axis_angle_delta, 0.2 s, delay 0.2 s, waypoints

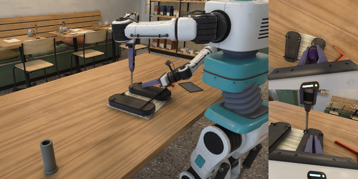R 501 151 59, 78 45 -44, 50 -86 0, 7. L 539 220 185, 0 1 -100, 73 -69 -1, 32. Base. Camera -483 880 565, 76 -51 -40, -55 -83 0

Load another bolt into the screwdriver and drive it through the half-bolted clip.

right position: 0.0 -0.1 -0.4; rotation: 0.00 0.97 -0.22 0.7; gripper: 0.9
left position: 0.0 0.0 -0.5; rotation: -0.59 -0.58 -0.57 0.6; gripper: 0.0
base: 0.0 0.0 0.0
